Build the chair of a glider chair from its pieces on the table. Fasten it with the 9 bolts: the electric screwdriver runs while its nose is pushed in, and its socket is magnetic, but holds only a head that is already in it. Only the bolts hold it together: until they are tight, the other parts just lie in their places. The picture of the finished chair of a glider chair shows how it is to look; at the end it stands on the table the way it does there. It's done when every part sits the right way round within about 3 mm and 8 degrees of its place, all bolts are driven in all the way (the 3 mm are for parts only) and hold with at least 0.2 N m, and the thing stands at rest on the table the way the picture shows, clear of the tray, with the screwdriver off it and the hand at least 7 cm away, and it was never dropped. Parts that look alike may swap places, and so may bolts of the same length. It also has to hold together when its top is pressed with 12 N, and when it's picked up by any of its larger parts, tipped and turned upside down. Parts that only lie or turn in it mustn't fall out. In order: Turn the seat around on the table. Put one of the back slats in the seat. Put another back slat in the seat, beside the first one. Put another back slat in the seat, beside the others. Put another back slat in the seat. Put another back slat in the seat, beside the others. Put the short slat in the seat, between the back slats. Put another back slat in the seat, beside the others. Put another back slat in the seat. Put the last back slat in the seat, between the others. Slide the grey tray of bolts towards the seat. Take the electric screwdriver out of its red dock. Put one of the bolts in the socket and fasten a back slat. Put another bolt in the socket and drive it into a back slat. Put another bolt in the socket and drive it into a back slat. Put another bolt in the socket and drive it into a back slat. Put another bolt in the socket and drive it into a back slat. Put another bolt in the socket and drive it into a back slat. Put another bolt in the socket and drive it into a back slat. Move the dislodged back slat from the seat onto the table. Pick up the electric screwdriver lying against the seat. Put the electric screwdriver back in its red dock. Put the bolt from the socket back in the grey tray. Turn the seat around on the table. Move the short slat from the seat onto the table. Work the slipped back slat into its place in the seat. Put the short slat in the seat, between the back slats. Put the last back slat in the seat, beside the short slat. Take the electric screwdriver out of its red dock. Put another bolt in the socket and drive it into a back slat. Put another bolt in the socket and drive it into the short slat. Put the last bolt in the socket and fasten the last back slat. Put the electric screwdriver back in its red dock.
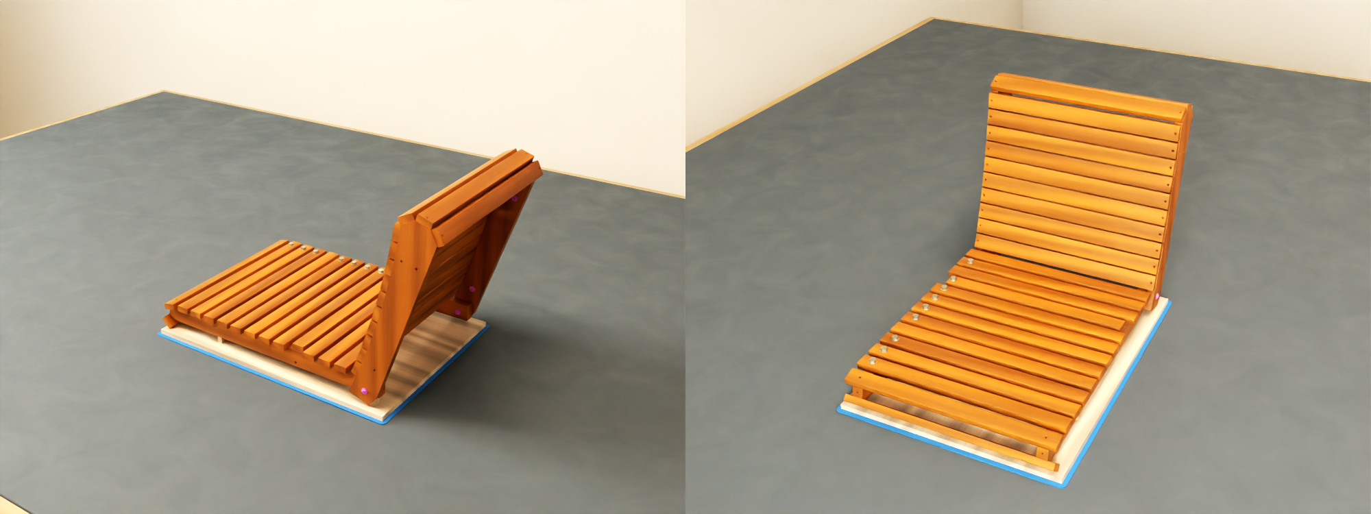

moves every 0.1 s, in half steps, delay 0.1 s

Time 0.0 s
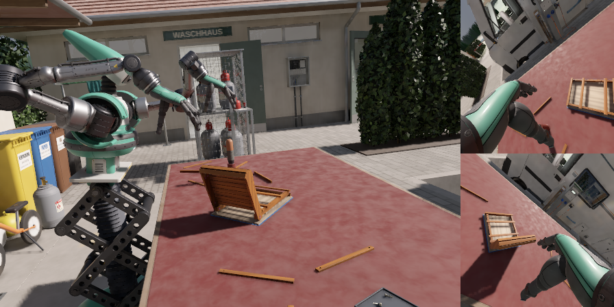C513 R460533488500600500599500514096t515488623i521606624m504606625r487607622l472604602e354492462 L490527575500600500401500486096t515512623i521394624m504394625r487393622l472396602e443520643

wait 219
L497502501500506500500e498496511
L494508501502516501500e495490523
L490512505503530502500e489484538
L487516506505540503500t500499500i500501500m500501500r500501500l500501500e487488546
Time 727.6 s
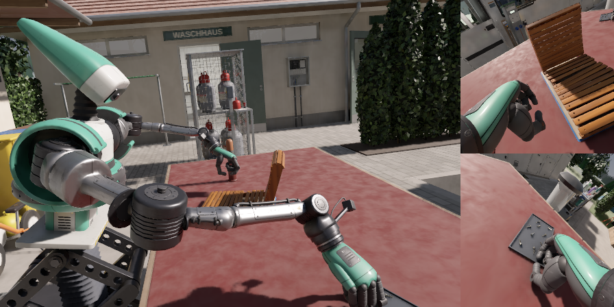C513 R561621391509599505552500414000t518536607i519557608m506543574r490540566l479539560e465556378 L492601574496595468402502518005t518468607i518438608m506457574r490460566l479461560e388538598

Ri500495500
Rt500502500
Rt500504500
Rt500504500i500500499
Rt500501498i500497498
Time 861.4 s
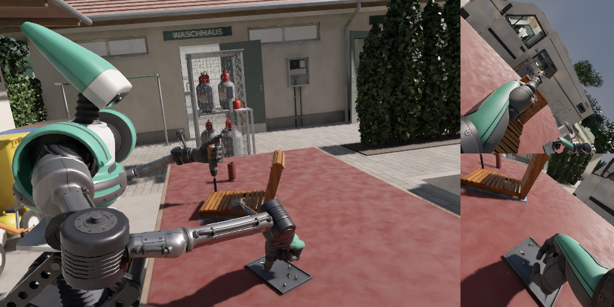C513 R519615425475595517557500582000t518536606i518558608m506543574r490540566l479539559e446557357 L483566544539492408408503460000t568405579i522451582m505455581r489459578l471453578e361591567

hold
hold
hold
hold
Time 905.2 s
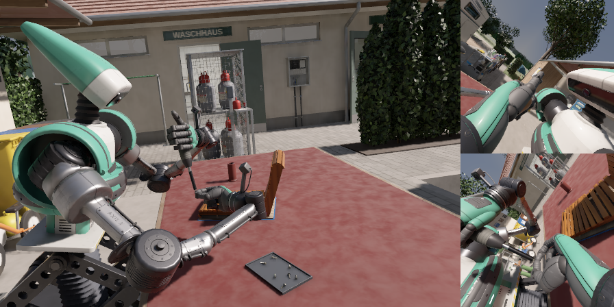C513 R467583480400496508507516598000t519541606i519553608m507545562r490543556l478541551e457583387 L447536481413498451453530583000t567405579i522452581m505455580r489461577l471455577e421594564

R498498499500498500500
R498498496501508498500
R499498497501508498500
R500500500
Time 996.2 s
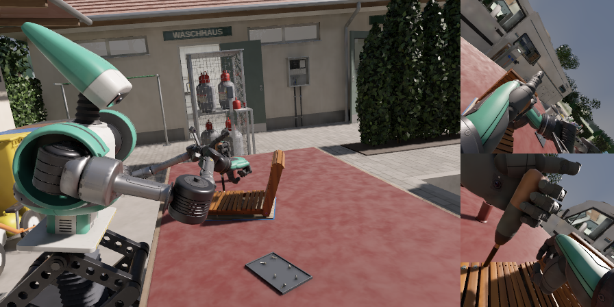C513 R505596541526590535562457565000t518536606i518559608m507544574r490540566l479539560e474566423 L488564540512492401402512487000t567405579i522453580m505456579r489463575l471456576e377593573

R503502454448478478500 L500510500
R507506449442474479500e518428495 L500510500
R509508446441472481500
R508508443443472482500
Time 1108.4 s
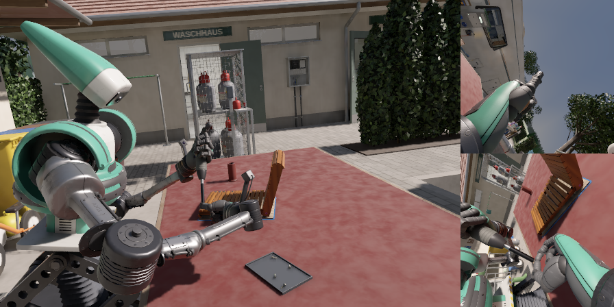C513 R473591471408498539533548581000t518540607i519553608m507545562r490543556l478542551e453569369 L471540483483441421402520506000t566405579i521456578m505458577r489465573l472458575e381610541

Rt500496500i499503500
Ri500503500
Rt500499500m500499503r500499502l500499501
Ri500502500m500499506r500497503l500500503
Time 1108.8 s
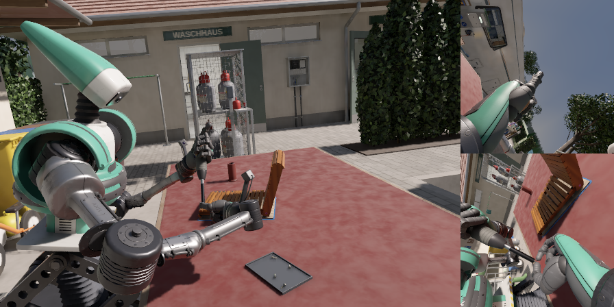C513 R473591471408498539533548581000t518536606i519556608m507545562r490543556l478542551e453569369 L471540483483441421402520506000t566405579i521456578m505458577r489465573l472458575e381610541

Rr500498506l500499503
R505500496m500500506r500499504l501498506 L499494502
R518502490t500499500m500500506r500500503 L499484509
R536502492497502493500r500500502l500500503 L502480518503498499500
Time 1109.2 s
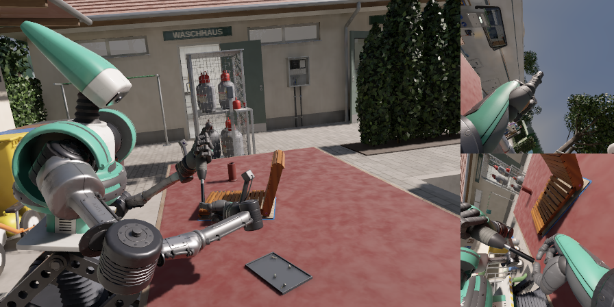C513 R473591470408498539533548581000t518536607i519558608m507544569r490540561l478540555e453569369 L471540483483441421402520506000t566405579i521456578m505458577r489465573l472458575e381610541

R548502507492506480500r500500502l500500502 L508482532507496500500
R550500526485510464500m499500502r500500502 L516490544512494500500e510486550
R544500543480514454500r500500502 L522498558513492502500
R539498554477516447500m500500501r500500502l501500501 L528508566516492501500
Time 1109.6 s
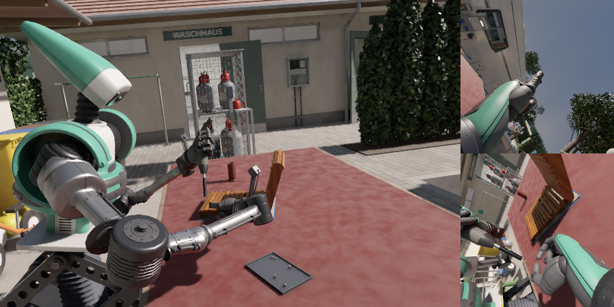C513 R481592472410511542542547578000t518536606i519558608m506544573r490540564l478539559e457567371 L473537489485444418402519504000t566405579i521456578m505458577r489465573l472458575e384608547

R534498561477518444500r500500502 L533514570519490503500
R535498563477518444500 L537516572521488504500
R533500562477518444500 L536516573521488504500
R530500563475518443500e536454529 L534516572521490501500e509476549
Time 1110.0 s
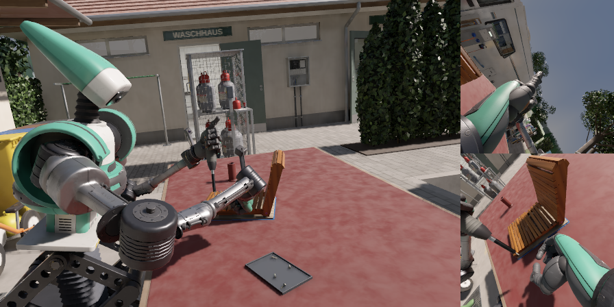C513 R490593483426549546566539565001t518535606i519558608m506544574r490540566l479539560e462561374 L480540502492455411401517500000t566405579i521456578m505458577r489465573l472458575e385604557

R530500563475518443500 L536516573521490501500
R529502565475518443500 L537516572522488503500
R529504565478518442500 L535516571521488504500
R529504565478518442500 L534516568521488501500
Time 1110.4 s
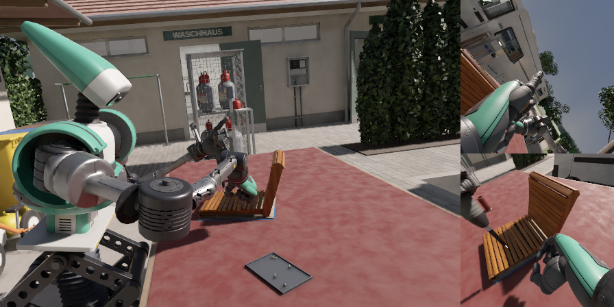C513 R498595495456579542584520551001t518535606i519558608m507544574r490540566l479539560e469553382 L488545517500468405401515495000t566405579i521456578m505458577r489465573l472458575e387599566

R529506565477518444500 L532516564521490501500
R529506562477518444500 L529516557518490502500
R528506559477518447500 L525514552517492504500
R524506554481516452500e517496590 L521516545515494503500
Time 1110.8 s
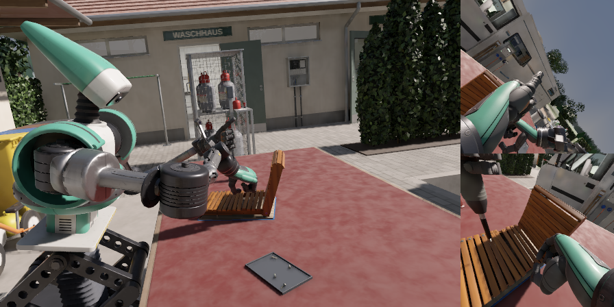C513 R506597508494595531591493540001t518535606i519558608m507544574r490540566l479539560e476551397 L495549530507480402402515490000t566405579i521456578m505458577r489465573l472458575e389595572

R521508548482514457500 L518518538513494502500
R517508540485512464500 L513524528511494502500
R516506534486510470500 L508526517507496500500
R513504528490508475500 L503524507504498501500
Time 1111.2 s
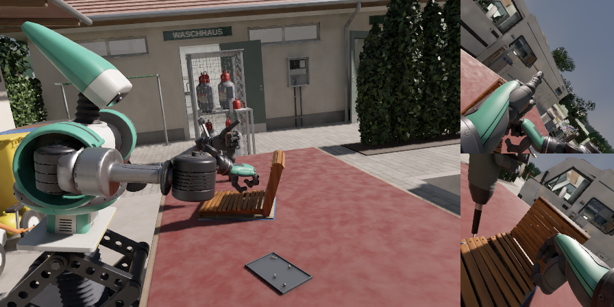C513 R511598517524595519590471533001t518535606i519558608m507544574r490540566l479539560e478550414 L499553538512489401402514487000t566405579i521456578m505458577r489465573l472458575e391593574

R510504521492506480500 L502522501e495500497
R506504513494504487500 L501514498
R502502508 L498506499
R499500502499500497500 L498500499
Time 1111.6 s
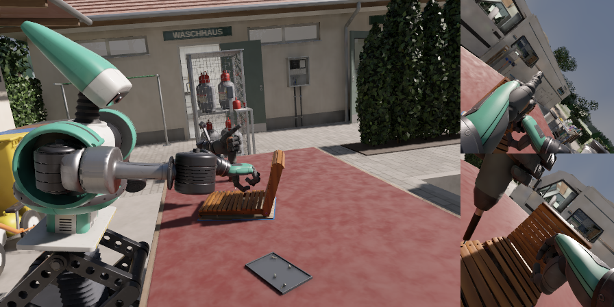C513 R514599522538592512586460532001t518535606i519558608m507544574r490540566l479539560e478550423 L499558539512490401402514486000t566405579i521456578m505458577r489465573l472458575e390594573

hold
hold
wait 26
L498498499503500499500
L498502496506500499500
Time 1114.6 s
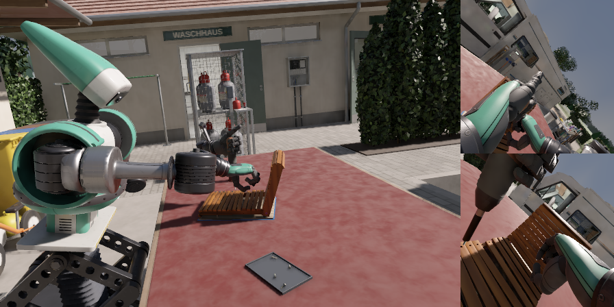C513 R514599522539591511586459532001t518535606i519558608m507544574r490540566l479539560e478551423 L499558539512490401402514486000t566405579i521456578m505458577r489465573l472458575e390594573

L498508492508500498500
L498508492
L499506494
L498504499
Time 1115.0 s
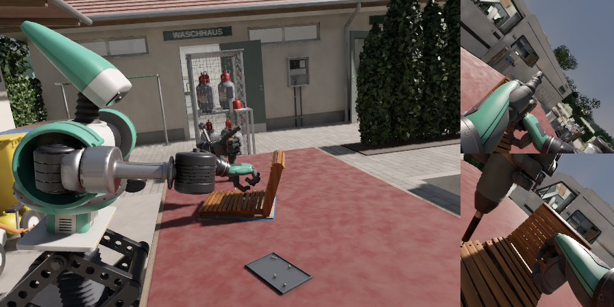C513 R514599522539591511586459532001t518535606i519558608m507544574r490540566l479539560e477551423 L499560538512493401402515487000t566405579i521456578m505458577r489465573l472458575e390594573

L500504500
L500504500
hold
L498504499
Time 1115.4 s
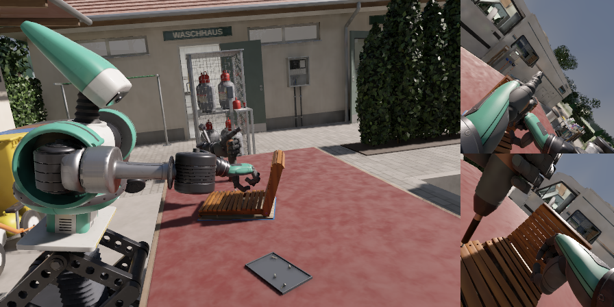C513 R514599522539591511586459532001t518535606i519558608m507544574r490540566l479539560e477551423 L499561538512493401402515487000t566405579i521456578m505458577r489465573l472458575e390594573

L498504499
hold
R500500500 L500502500502500501500
hold
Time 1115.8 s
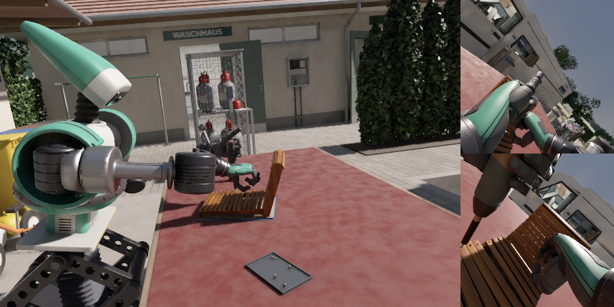C513 R514599522539591511586459532001t518535606i519558608m507544574r490540566l479539560e477551423 L499561537512493401402516487000t566405579i521456578m505458577r489465573l472458575e389594572

hold
L500502500
hold
hold
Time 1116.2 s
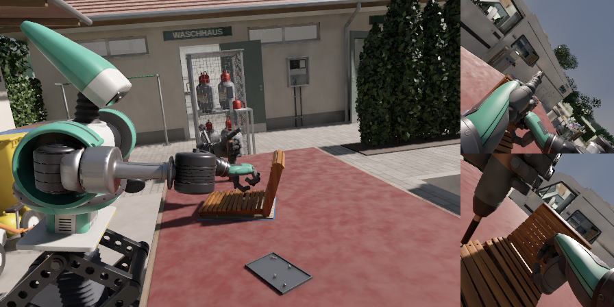C513 R514599522539591511586459532001t518535606i519558608m507544574r490540566l479539560e477551423 L499562537512494401402515487000t566405579i521456578m505458577r489465573l472457575e389594573

hold
hold
hold
hold
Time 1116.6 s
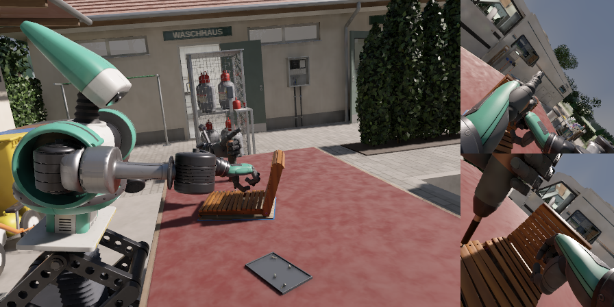C513 R514599522539591511586459532001t518535606i519558608m507544574r490540566l479539560e477551423 L499562537512494401402516487000t566405579i521456578m505458577r489465573l472457575e389594573

hold
hold
hold
hold
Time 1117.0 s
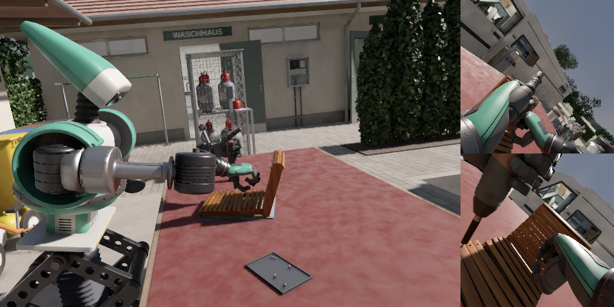C513 R514599522539591511586459532001t518535606i519558608m507544574r490540566l479539560e477551423 L499562537512494401402516487000t566405579i521456578m505458577r489465573l472457575e389594573

hold
hold
hold
hold
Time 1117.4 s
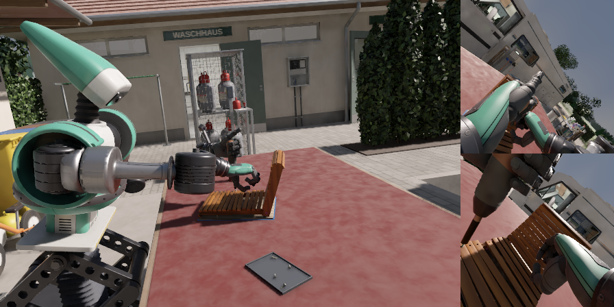C513 R514599522539591511586459532001t518535606i519558608m507544574r490540566l479539560e477551423 L499562537512494401402516487000t566405579i521456578m505458577r489465573l472457575e389594573

hold
hold
hold
hold
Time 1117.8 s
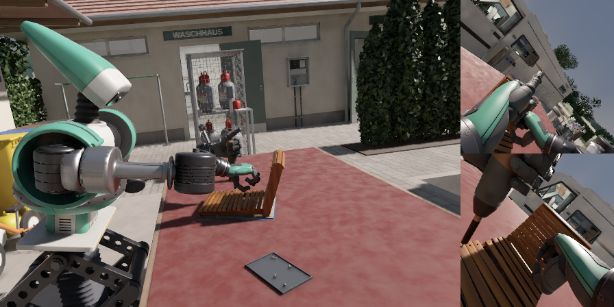C513 R514599522539591511586459532001t518535606i519558608m507544574r490540566l479539560e477551423 L499562537512494401402516487000t566405579i521456578m505458577r489465573l472457575e389594573

L500498500
L499492502
hold
hold
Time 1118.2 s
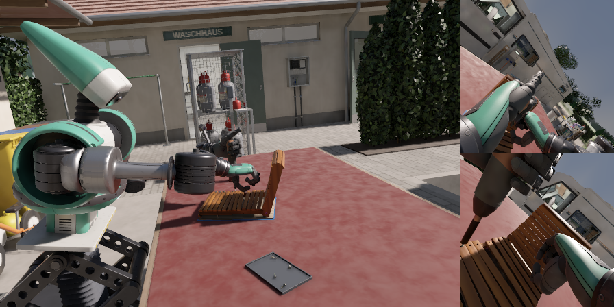C513 R514599522539591511586459532001t518535606i519558608m507544574r490540566l479539560e477551423 L499561537512494401402515487000t566405579i521456578m505458577r489465573l472457575e389594573

hold
L498498499
L500502500
L500504500
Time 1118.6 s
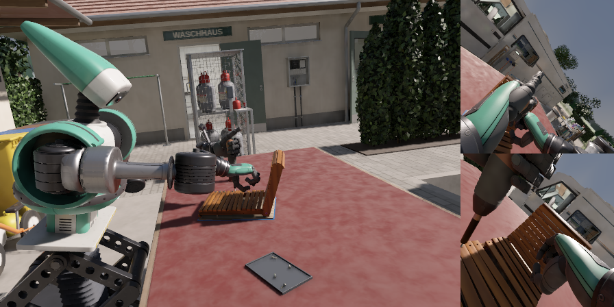C513 R514599522539591511586459532001t518535606i519558608m507544574r490540566l479539560e477551423 L499561538512493401402515487000t566405579i521456578m505458577r489465573l472457575e389594573

L500504500
L498504499
hold
hold
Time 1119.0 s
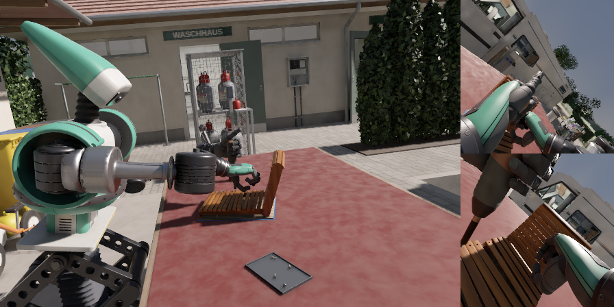C513 R514599522539591511586459532001t518535606i519558608m507544574r490540566l479539560e477551423 L499562538512493401402515487000t566405579i521456578m505458577r489465573l472457575e389595572

L500498500
hold
hold
hold
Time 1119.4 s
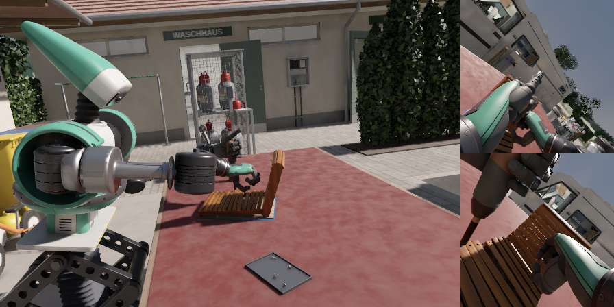C513 R514599522539591511586459532001t518535606i519558608m507544574r490540566l479539560e477551423 L499562538512493401402515487000t566405579i521456578m505458577r489465573l472457575e389595572

hold
hold
hold
hold
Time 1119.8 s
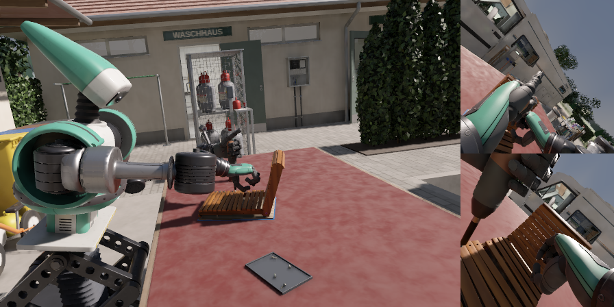C513 R514599522539591511586459532001t518535606i519558608m507544574r490540566l479539560e477551423 L499562538512493401402515487000t566405579i521456578m505458577r489465573l472457575e389595572

hold
hold
hold
hold
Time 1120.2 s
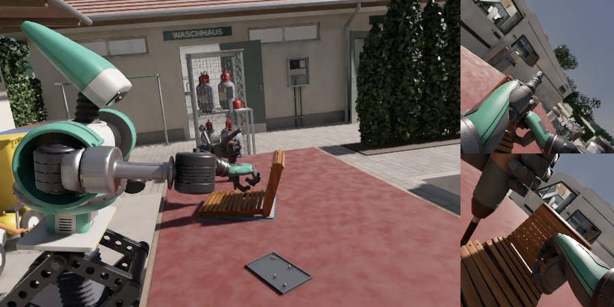C513 R514599522539591511586459532001t518535606i519558608m507544574r490540566l479539560e477551423 L499562538512493401402515487000t566405579i521456578m505458577r489465573l472457575e389595572

hold
hold
hold
hold
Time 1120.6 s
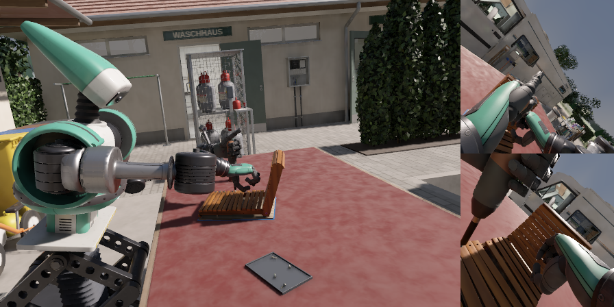C513 R514599522539591511586459532001t518535606i519558608m507544574r490540566l479539560e477551423 L499562538512493401402515487000t566405579i521456578m505458577r489465573l472457575e389595572

hold
hold
hold
hold
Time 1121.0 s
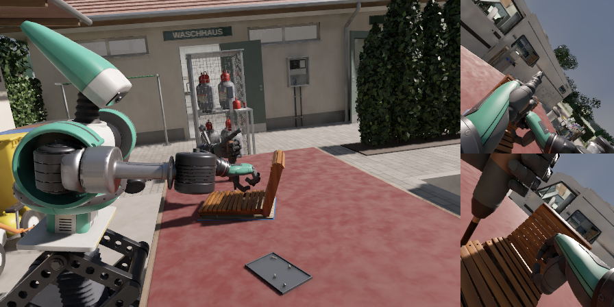C513 R514599522539591511586459532001t518535606i519558608m507544574r490540566l479539560e477551423 L499562538512493401402515487000t566405579i521456578m505458577r489465573l472457575e389595572

hold
hold
L498498499
hold
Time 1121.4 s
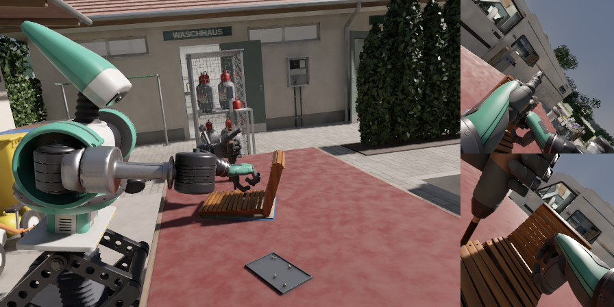C513 R514599522539591511586459532001t518535606i519558608m507544574r490540566l479539560e477551423 L499562538512493401402515487000t566405579i521456578m505458577r489465573l472457575e389595572

L501498498
L503498499
L503498499
L503498499
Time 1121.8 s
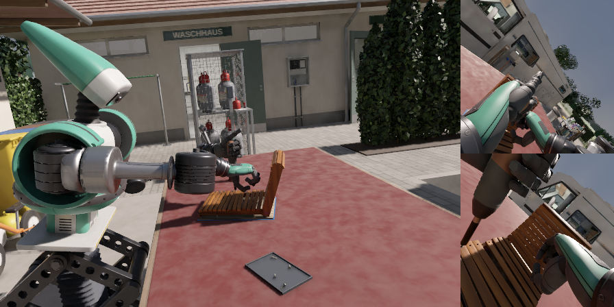C513 R514599522539591511586459532001t518535606i519558608m507544574r490540566l479539560e477551423 L499562538512493401402515487000t566405579i521456578m505458577r489465573l472457575e390595572

L504498498
L503500499
L501502498
L498502499
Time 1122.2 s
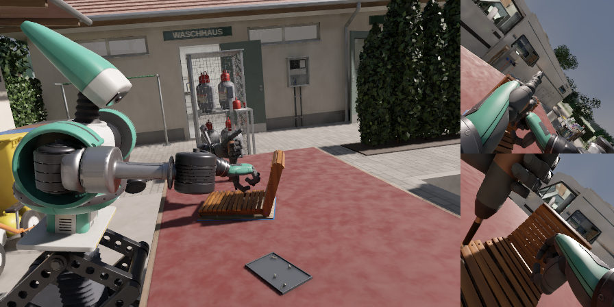C513 R514599522539591511586459532001t518535606i519558608m507544574r490540566l479539560e477551423 L500563538512493401402515487000t566405579i521456578m505458577r489465573l472457575e390595572

L498502499
L498502499
L500502500
L500502500
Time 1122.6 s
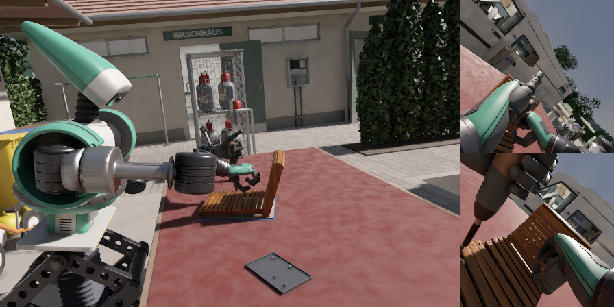C513 R514599522539591511586459532001t518535606i519558608m507544574r490540566l479539560e477551423 L500563537512493401402515487000t566405579i521456578m505458577r489465573l472457575e390595572

hold
hold
hold
hold
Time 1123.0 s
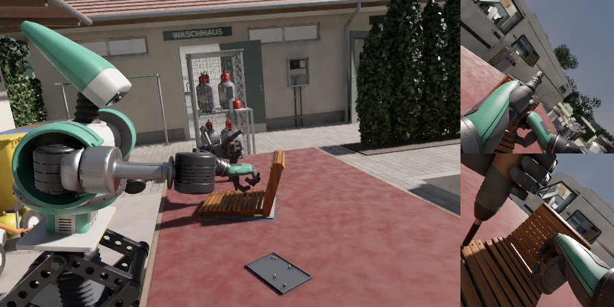C513 R514599522539591511586459532001t518535606i519558608m507544574r490540566l479539560e477551423 L500563537512494401402515487000t566405579i521456578m505458577r489465573l472457575e390595572

hold
hold
hold
hold
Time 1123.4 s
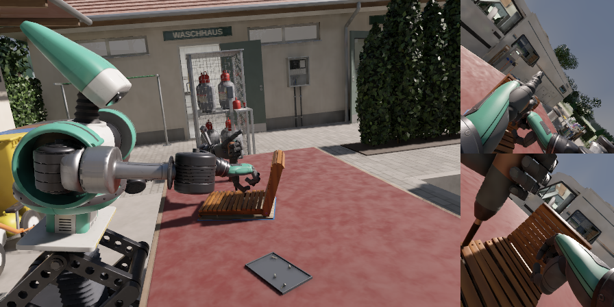C513 R514599522539591511586459532001t518535606i519558608m507544574r490540566l479539560e477551423 L500563537512494401402515487000t566405579i521456578m505458577r489465573l472457575e390595572

hold
hold
hold
hold
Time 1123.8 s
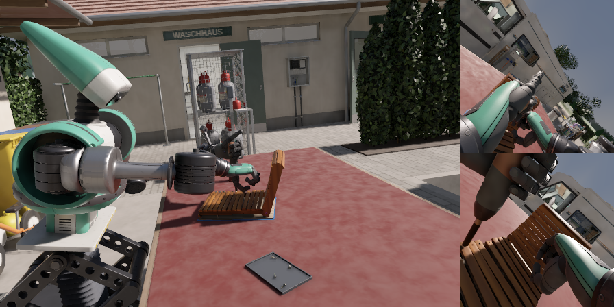C513 R514599522539591511586459532001t518535606i519558608m507544574r490540566l479539560e477551423 L500563537512494401402515487000t566405579i521456578m505458577r489465573l472457575e390595572

hold
hold
hold
hold
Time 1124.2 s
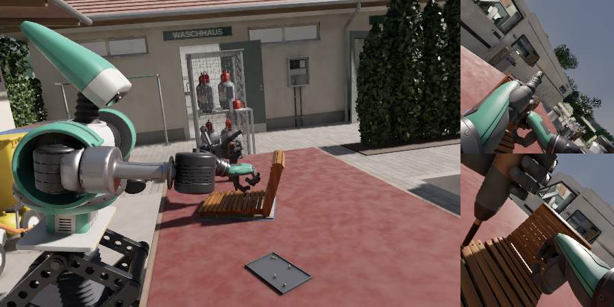C513 R514599522539591511586459532001t518535606i519558608m507544574r490540566l479539560e477551423 L500563537512494401402515487000t566405579i521456578m505458577r489465573l472457575e390595572

hold
hold
hold
hold
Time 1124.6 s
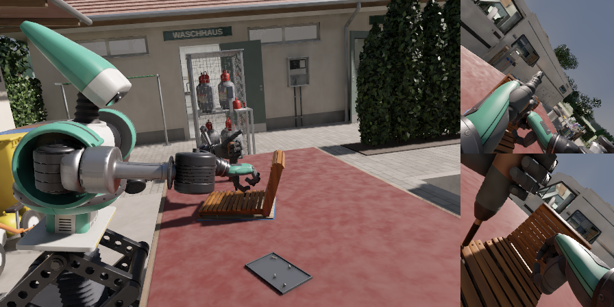C513 R514599522539591511586459532001t518535606i519558608m507544574r490540566l479539560e477551423 L500563537512494401402515487000t566405579i521456578m505458577r489465573l472457575e390595572

hold
hold
hold
hold
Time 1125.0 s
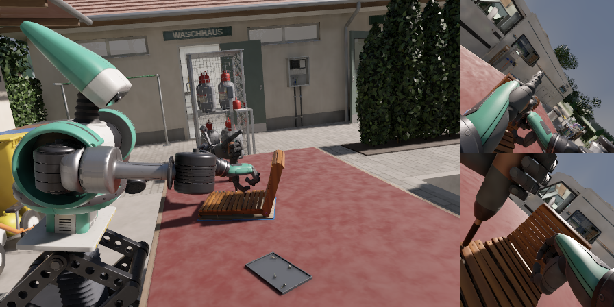C513 R514599522539591511586459532001t518535606i519558608m507544574r490540566l479539560e477551423 L500563537512494401402515487000t566405579i521456578m505458577r489465573l472457575e390595572

hold
hold
hold
hold
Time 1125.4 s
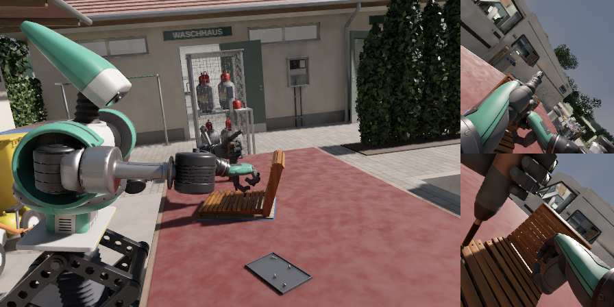C513 R514599522539591511586459532001t518535606i519558608m507544574r490540566l479539560e477551423 L500563537512494401402515487000t566405579i521456578m505458577r489465573l472457575e390595572

hold
hold
hold
hold
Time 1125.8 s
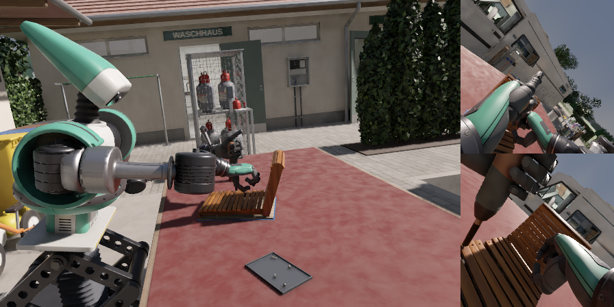C513 R514599522539591511586459532001t518535606i519558608m507544574r490540566l479539560e477551423 L500563537512494401402515487000t566405579i521456578m505458577r489465573l472457575e390595572

hold
hold
hold
hold
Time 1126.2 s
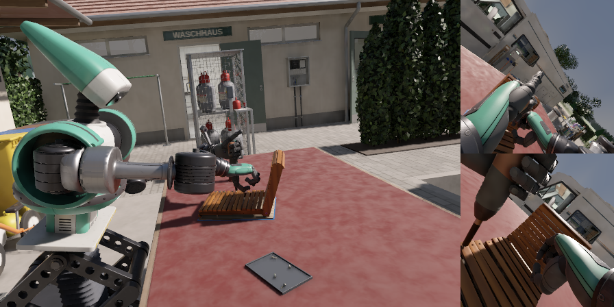C513 R514599522539591511586459532001t518535606i519558608m507544574r490540566l479539560e477551423 L500563537512494401402515487000t566405579i521456578m505458577r489465573l472457575e390595572

hold
hold
hold
hold
